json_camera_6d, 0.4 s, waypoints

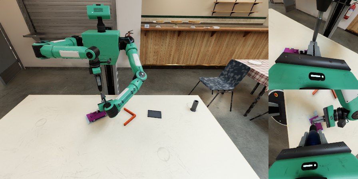R -253 -53 870, 2 82 57, 37 53 -77, 37. L -246 96 962, -48 -19 86, 86 -28 42, 3. Base. Camera 1510, 1 -83 -56
{"right": {"position": [-0.253, -0.053, 0.870], "rotation": [0.930, -0.224, 0.291, 0.367, 0.526, -0.768], "gripper": 0.037}, "left": {"position": [-0.246, 0.096, 0.962], "rotation": [-0.155, -0.941, -0.300, 0.863, -0.277, 0.422], "gripper": 0.003}, "base": [0.000, 0.000, 0.000]}

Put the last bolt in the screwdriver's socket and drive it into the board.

{"right": {"position": [-0.253, -0.054, 0.870], "rotation": [0.930, -0.224, 0.291, 0.367, 0.526, -0.768], "gripper": 0.000}, "left": {"position": [-0.246, 0.095, 0.961], "rotation": [-0.155, -0.941, -0.300, 0.863, -0.277, 0.423], "gripper": 0.000}, "base": [0.000, 0.000, 0.000]}
